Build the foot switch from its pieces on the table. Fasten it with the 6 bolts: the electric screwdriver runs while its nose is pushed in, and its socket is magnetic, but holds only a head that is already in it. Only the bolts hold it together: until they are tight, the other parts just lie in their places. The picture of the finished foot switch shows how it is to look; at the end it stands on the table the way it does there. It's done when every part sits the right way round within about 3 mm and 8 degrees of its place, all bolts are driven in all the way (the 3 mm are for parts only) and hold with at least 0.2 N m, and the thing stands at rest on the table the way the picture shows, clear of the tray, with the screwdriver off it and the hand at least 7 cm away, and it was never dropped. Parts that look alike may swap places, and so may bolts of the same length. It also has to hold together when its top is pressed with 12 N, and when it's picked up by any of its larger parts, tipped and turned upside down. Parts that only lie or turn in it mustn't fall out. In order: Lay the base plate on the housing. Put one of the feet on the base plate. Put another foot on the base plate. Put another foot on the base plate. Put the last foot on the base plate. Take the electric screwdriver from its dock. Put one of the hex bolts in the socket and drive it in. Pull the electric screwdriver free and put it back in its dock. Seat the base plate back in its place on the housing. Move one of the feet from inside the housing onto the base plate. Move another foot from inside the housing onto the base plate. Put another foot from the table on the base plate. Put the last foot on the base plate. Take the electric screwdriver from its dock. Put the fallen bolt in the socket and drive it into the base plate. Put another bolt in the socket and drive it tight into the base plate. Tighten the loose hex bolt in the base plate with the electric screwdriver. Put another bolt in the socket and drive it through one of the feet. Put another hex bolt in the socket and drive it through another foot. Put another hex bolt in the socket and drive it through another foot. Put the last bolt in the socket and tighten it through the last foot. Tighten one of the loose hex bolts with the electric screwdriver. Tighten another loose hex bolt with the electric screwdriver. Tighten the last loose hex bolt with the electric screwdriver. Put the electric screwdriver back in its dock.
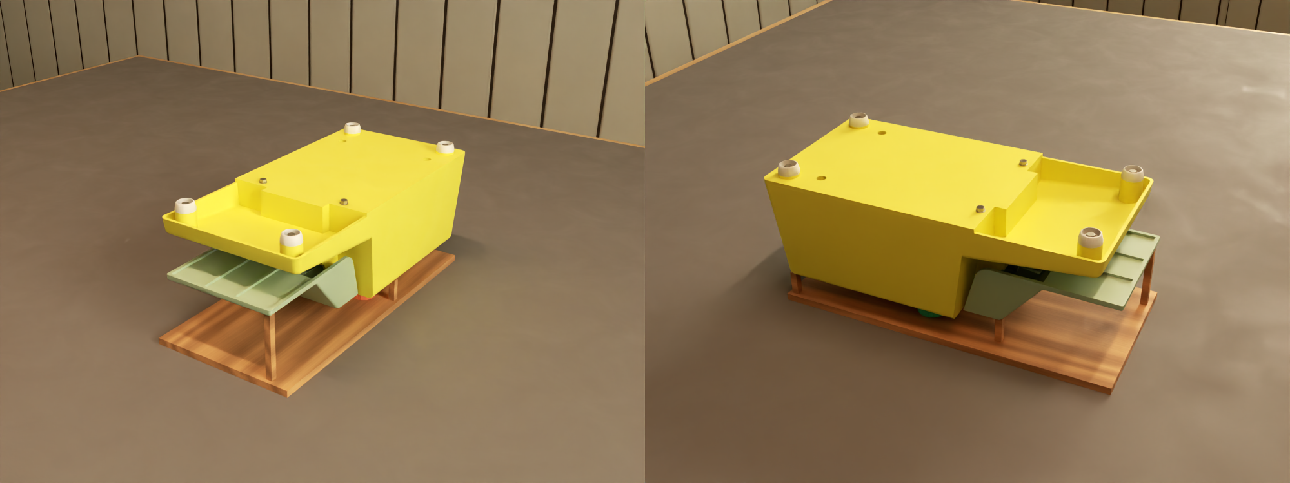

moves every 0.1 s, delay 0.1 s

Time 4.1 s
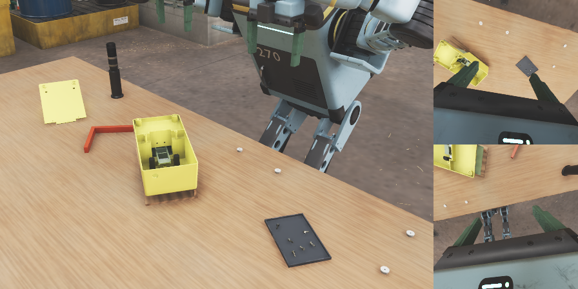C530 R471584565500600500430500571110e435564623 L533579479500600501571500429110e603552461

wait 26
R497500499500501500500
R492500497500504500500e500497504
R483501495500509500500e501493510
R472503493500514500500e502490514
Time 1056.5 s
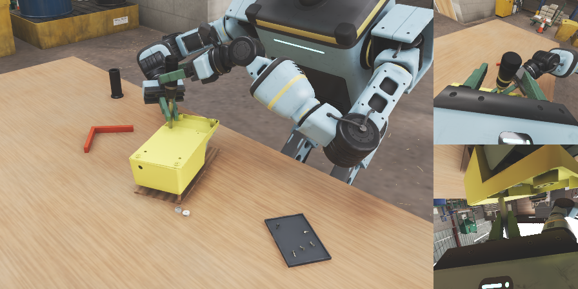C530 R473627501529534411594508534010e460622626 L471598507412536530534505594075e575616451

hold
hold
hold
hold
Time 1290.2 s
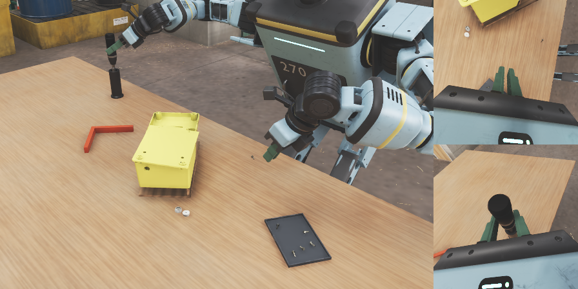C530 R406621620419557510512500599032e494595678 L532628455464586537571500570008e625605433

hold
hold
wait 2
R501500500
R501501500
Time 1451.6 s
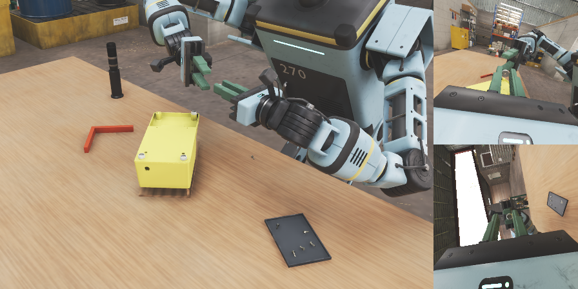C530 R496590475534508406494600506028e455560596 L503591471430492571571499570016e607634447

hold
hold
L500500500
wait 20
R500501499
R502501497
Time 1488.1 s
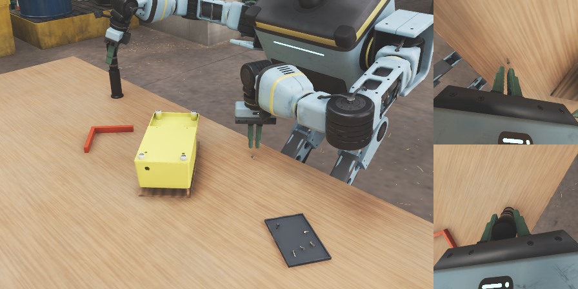C530 R405630621466594505513500599032e480592669 L529656513500600500400500505008e572603449

L500500499500513500500
L500499499500520500500e500493499
L500498498500527500500
L500498498500532500500
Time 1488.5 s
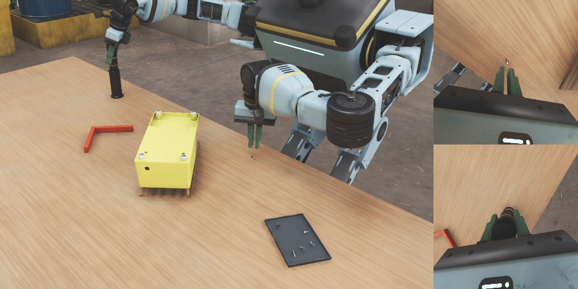C530 R405630621466594505513500599032e480592669 L529656513500600500404500529008e572601448

L500499498500534500500
L500498497500534500500
L500498497500534500500
L500498498500534500500
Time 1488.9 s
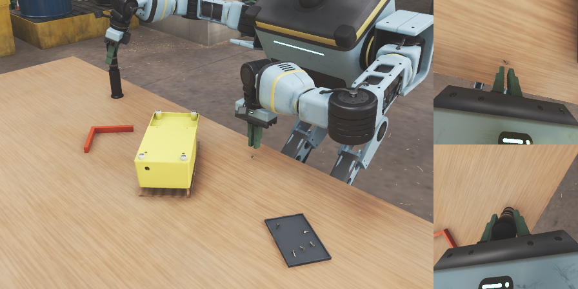C530 R405630621466594505513500599032e480592669 L529655512501600500430500571008e572599448

L500498498500535500500e501492499
Re500504499 L500498497500535500500
L500498497500534500500
L500499498500534500500
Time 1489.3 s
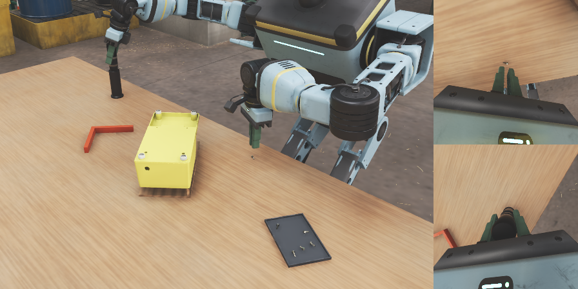C530 R405630621466594505513500599032e480592669 L529654511501600500475500597008e573596447

L500498497500535500500
L500499497500535500500e502493499
L500498497500534500500
L500498497500534500500
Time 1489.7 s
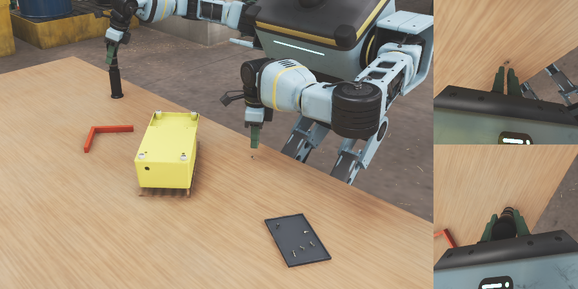C530 R406630621466594505513500599032e480592669 L529653509501600500527500596008e573595447

L501500497500534500500
L500500497500534500500
L500500498500534500500
L500501498500533500500
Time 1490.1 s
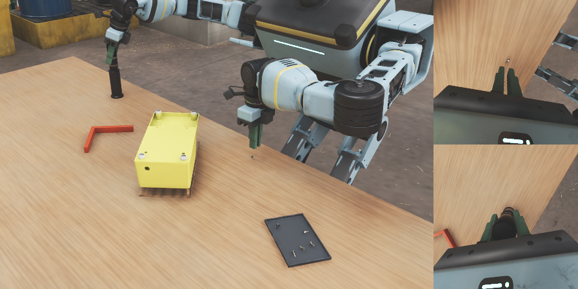C530 R405630621466594505513500599032e480592669 L529653508501600500570500571008e574593446

L500504498500527500500
L500506498500521500500
L500507499500514500500
L500506499500507500500
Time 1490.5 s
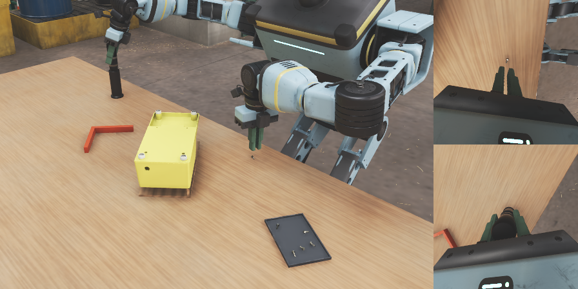C530 R405630621466594505513500599032e480592669 L529655508501600500592500540008e574594446

L500504500
hold
hold
hold
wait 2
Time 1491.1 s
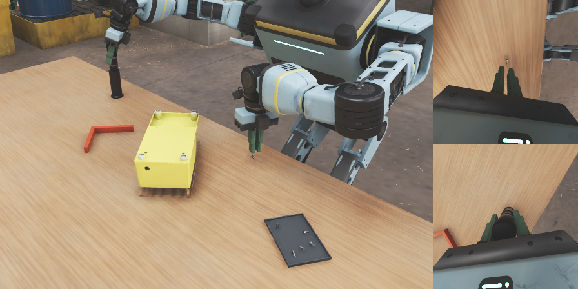C530 R405630621466594505513500599032e480592669 L529656508501600500593500537008e574595446

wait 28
R500498499 L500503500500499500500
R500495500 L500506500500497500500
R500488499 L500511501501495500500e499504501
R501481500 L500515502501494500500
R501475500 L500514501500495500500
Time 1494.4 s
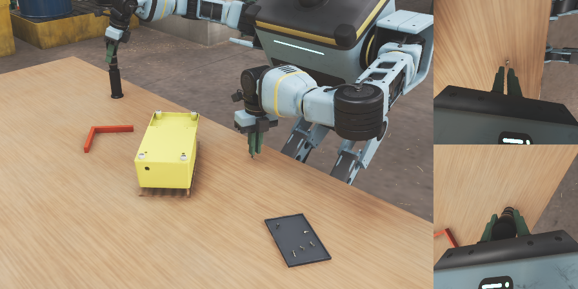C530 R405628621466594504513500599032e480592669 L529659508501600500591499541008e574596446

R500471500 L500511501
R500470500 L500507500
R501471500 L500504500
R500471501
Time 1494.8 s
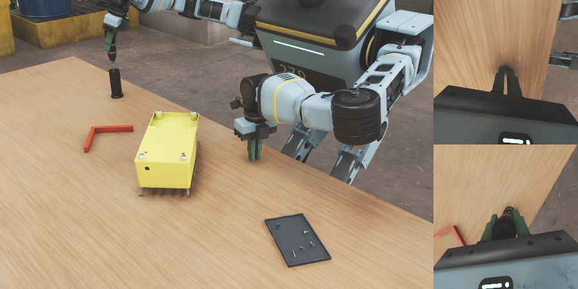C530 R406616621466594504513500599032e478590667 L529664508501600500589499545008e574599446

R498470503 L500501500
R493472507
R488474512
R483479517
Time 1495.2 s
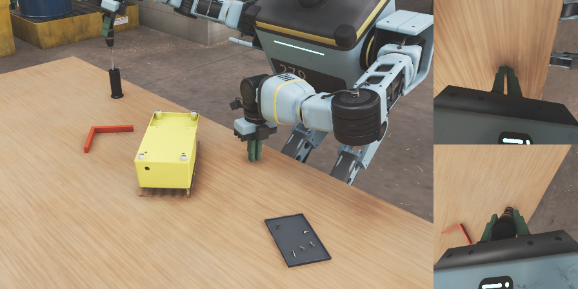C530 R404604622466594504513500599032e475588664 L529664508501600500589499545008e574599446

R480484520
R483491517
R488496512
R493498506
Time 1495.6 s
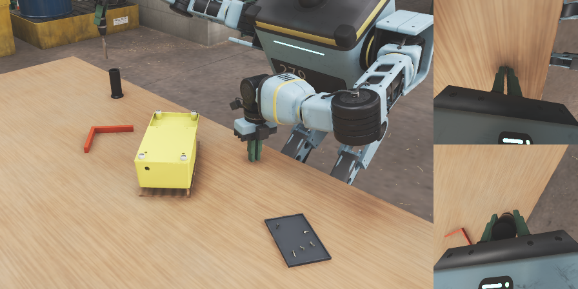C530 R397597630466594504513500599032e472586661 L529664508501600500589499545008e574599446

hold
hold
hold
hold
L500501500500500500497
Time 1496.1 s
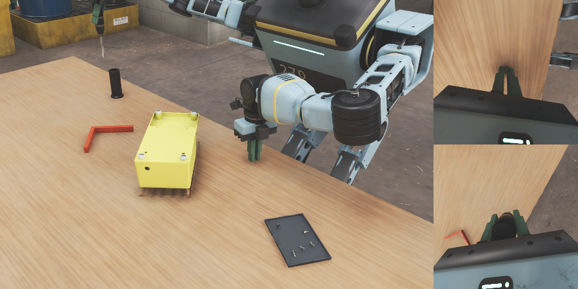C530 R395597632466594504513500599032e471585661 L529664508501600500589499545008e574599446

hold
hold
hold
hold
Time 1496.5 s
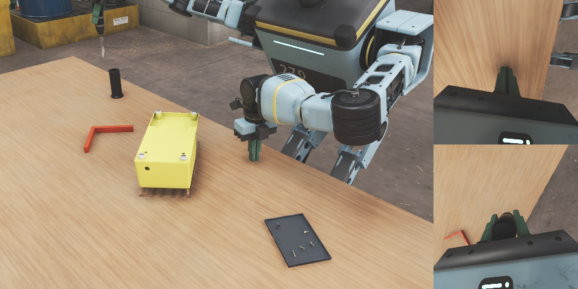C530 R395597632466594505513500599032e471585661 L529664508500600500589500545002e574599446

L501501500500500500496
hold
hold
L501501500500500499509
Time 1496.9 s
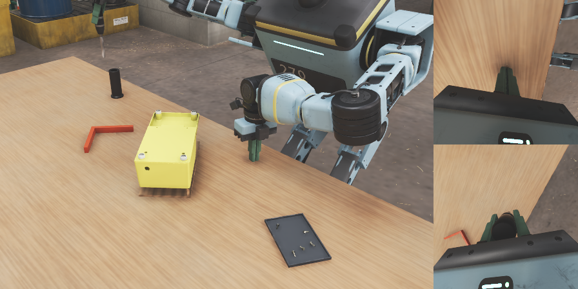C530 R395597632466594505513500599032e471585661 L529664508500600500589500545002e574599446

hold
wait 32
R501499499 L500500500
R504499495499498499500 L500498500
R508500488498496498500 L501494498501499501500
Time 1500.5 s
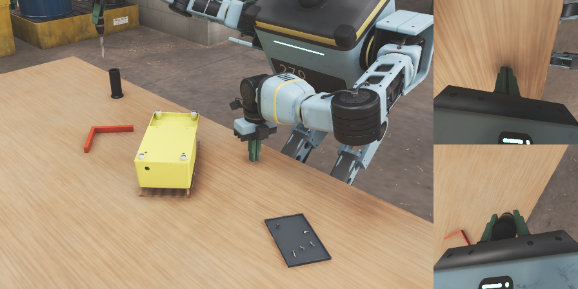C530 R395597631466594504513500599032e471585661 L529664508501600500589499545003e574599447

R515500478495493496500 L501488494502499502500
R522500469493490495500 L502483488503498503500
R528500461491488494500 L503478480504496504500
R531500456490486493500 L504477473506495505500
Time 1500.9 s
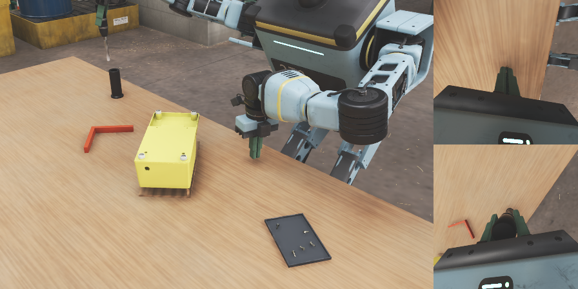C530 R401598623470595495503506600032e472585661 L529659506498600503589500547002e578597444

R533500453489485493500 L505478466508495507500
R534500453488484493500 L506479461509494508500
R534499453488484494500 L507482459509494507500
R534498453487484495500 L508485458509494507500e554497489
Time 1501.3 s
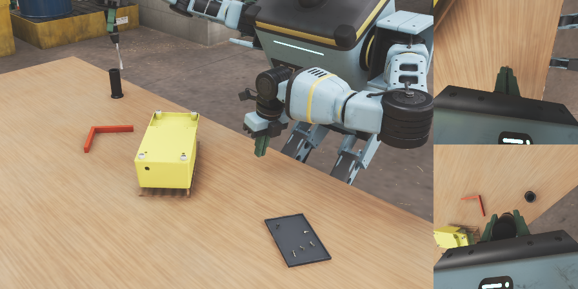C530 R415598603483595475483522596032e472586662 L531650492488598513584503554002e597594435

R533498453487485495500 L507487457510494507500
R533498453486485495500 L506487456510494507500
R534498453486485496500 L505487456510494507500
R534498453485485497500 L504486457510494507500
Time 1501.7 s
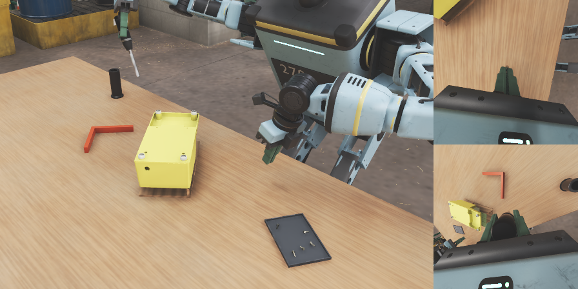C530 R429598582498589455465541584032e471585661 L534643473476594526579503562002e619594431

R534498454485486497500 L501487461509495506500
R534498454485486498500 L497487466509495505500
R534498454484487498500 L494487474507496504500
R533498454484487498500 L494489482505497503500
